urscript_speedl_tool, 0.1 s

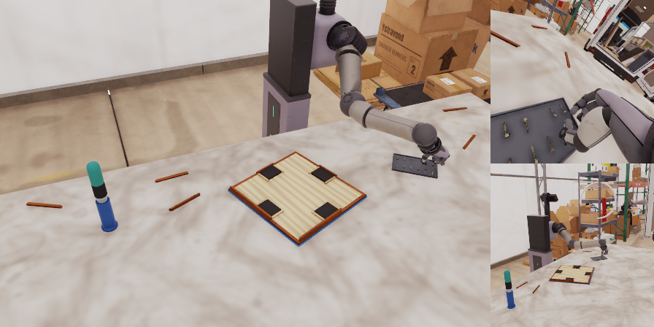R 623 888 1148, -4 97 24, 98 -1 21, 4, tips 14 27 90, 15 52 92, 6 36 62, -8 34 55. Base. Camera 914, 0 61 79, 100 0 0

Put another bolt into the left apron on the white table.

speedl(in_tool([0.051, 0.001, 0.081, 0.00, 0.00, 0.00]), a=5)
rq_move(243)
set_thumb([0.000, 0.000, 0.000])
set_index([0.000, 0.000, 0.000])
set_middle([0.000, 0.000, 0.000])
set_ring([0.000, 0.000, 0.000])
set_base([0.000, 0.000, 0.00])
